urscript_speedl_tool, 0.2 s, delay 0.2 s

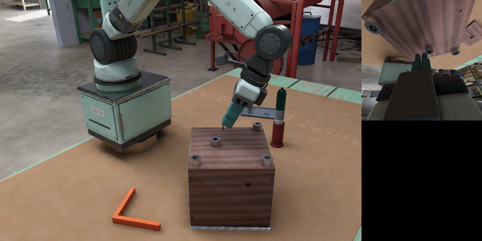R 104 386 760, -42 90 10, -22 1 -97, 6. Camera 634, -2 45 89, 100 4 0

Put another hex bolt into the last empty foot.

speedl(in_tool([0.004, 0.018, 0.017, 0.01, -0.03, 0.00]), a=5)
rq_move(255)
